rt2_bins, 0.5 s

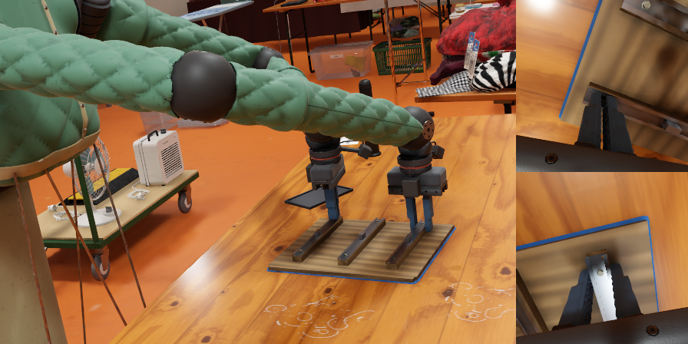R 847 202 24, 0 0 -100, 99 -12 0, 21. L 649 233 39, 0 0 -100, 5 -100 0, 5. Camera 1191 -1274 635, -41 87 -29, 91 38 -15

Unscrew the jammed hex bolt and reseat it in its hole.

0 128 128 128 128 128 128 255 128 128 128 128 128 128 255
